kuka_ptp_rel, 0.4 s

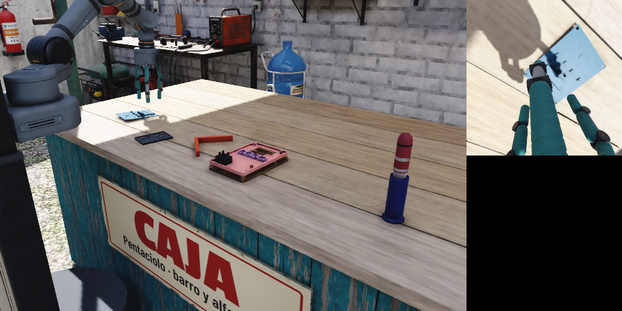R joints -44 32 46 82 -17 66 94, 581 192 837, -7 0 -100, -98 19 7, 80. Torso joints 692. Base. Camera -375 -1158 1242, 68 63 -38, 67 -74 -2

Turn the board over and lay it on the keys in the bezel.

PTP_REL {A1 -0.53, A2 -0.50, A3 2.33, A4 -1.04, A5 1.06, A6 -1.60, A7 1.55}
